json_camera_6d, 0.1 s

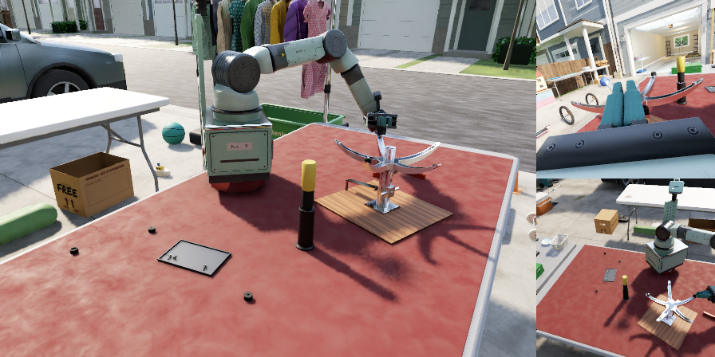R 379 -181 1230, -11 18 -98, -99 -6 10, 6. Camera 548, 1 -92 -40
{"arm": {"position": [0.379, -0.181, 1.230], "rotation": [0.039, -0.982, -0.184, -0.993, -0.059, 0.105], "gripper": 0.006}}

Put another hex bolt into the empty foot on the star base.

{"arm": {"position": [0.374, -0.181, 1.230], "rotation": [0.039, -0.982, -0.184, -0.993, -0.059, 0.105], "gripper": 0.000}}
